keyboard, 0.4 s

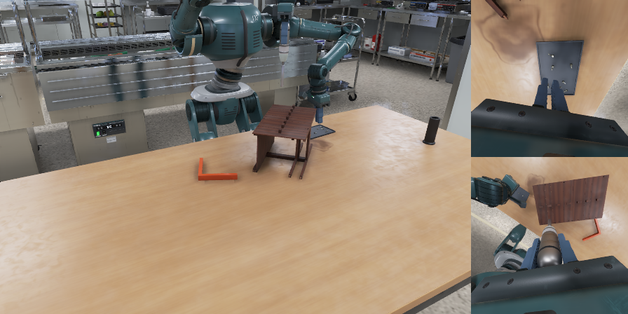R 173 206 1328, 1 100 -1, -20 0 -98, 34. L 356 554 1451, 13 99 2, -30 2 95, 9. Base. Camera 621, 0 45 89, 100 0 0

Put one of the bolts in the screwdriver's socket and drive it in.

R> x34 L> a1 f28 w1 i1 e1
